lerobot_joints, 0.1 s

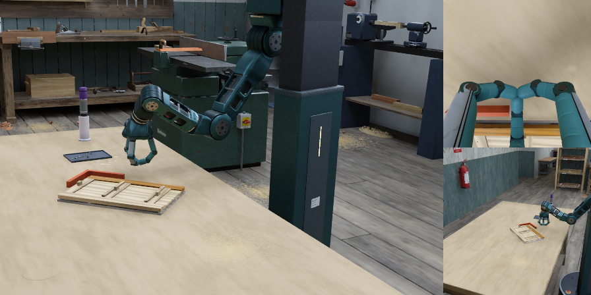R joints -81 31 92 -42 -109 -118, 221 440 32, 0 1 -100, -100 0 0, 1, tips 0 -8 136, 8 5 136, -8 4 136. Torso joints 555. Base. Camera -1281 1561 593, 68 -68 -26, -70 -71 3
{"j1.pos": -80.8, "j2.pos": 30.6, "j3.pos": 91.7, "j4.pos": -42.0, "j5.pos": -108.7, "j6.pos": -117.8, "grip.pos": 1, "thumb_x.pos": 0.0, "thumb_y.pos": -8.0, "thumb_z.pos": 135.7, "index_x.pos": 7.9, "index_y.pos": 4.6, "index_z.pos": 136.0, "middle_x.pos": -7.7, "middle_y.pos": 4.5, "middle_z.pos": 136.1, "t1.pos": 554.6, "forward.pos": 0.0, "left.pos": 0.0, "turn_left.pos": 0.0}

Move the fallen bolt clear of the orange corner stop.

{"j1.pos": -79.9, "j2.pos": 28.4, "j3.pos": 92.5, "j4.pos": -41.5, "j5.pos": -107.3, "j6.pos": -117.6, "grip.pos": 0, "thumb_x.pos": 0.0, "thumb_y.pos": -5.8, "thumb_z.pos": 134.0, "index_x.pos": 3.9, "index_y.pos": 1.6, "index_z.pos": 133.0, "middle_x.pos": -3.7, "middle_y.pos": 1.5, "middle_z.pos": 133.1, "t1.pos": 554.6, "forward.pos": -0.1, "left.pos": 0.0, "turn_left.pos": 0.0}
